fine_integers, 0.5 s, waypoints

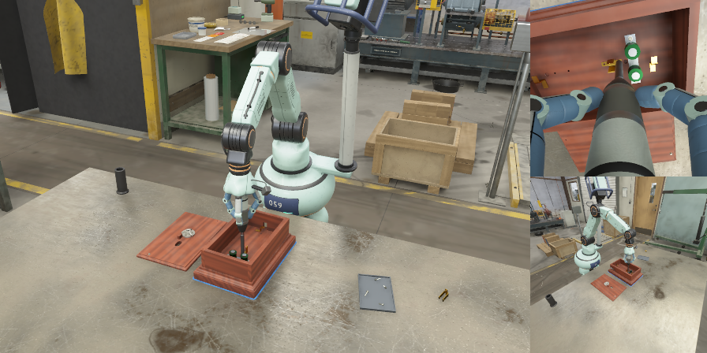R 498 51 175, -1 2 -100, 74 -67 -2, 30, tips 0 -24 144, 21 13 144, -18 9 143. Base. Camera 1561 565 907, -82 -34 -45, -39 92 2
49810,5136,17533,-28527,-12650,24,2953,0,-2352,14398,2115,1252,14449,-1789,936,14287,0,0,0

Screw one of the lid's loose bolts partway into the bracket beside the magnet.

49786,5085,17289,-28526,-12649,16,1458,0,-1096,13839,150,16,13351,-196,120,13388,-2,-11,1
